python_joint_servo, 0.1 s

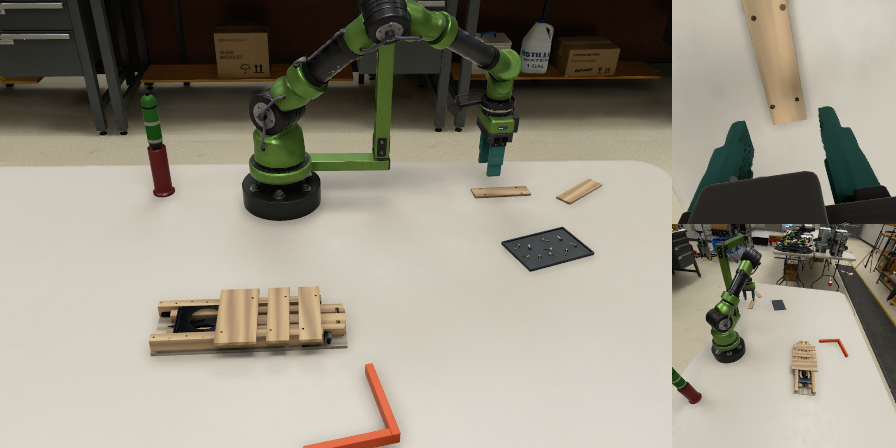R joints -55 44 52 96 -59 70 8, -17 452 76, 0 2 -100, 100 6 0, 51. Camera 1177 86 723, -83 2 -56, 3 100 0
arm.servo_j([-0.966, 0.760, 0.914, 1.680, -1.025, 1.217, 0.139])
arm.gripper.move(0.051)

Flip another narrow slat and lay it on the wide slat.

arm.servo_j([-0.934, 0.753, 0.906, 1.803, -1.044, 1.051, 0.251])
